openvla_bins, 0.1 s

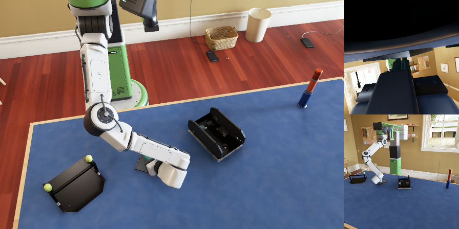R -111 182 1219, -53 -23 82, -80 45 -39, 5. Base. Camera 1819, 0 -66 -75

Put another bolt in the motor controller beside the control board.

128 127 127 128 129 127 1 128 128 128
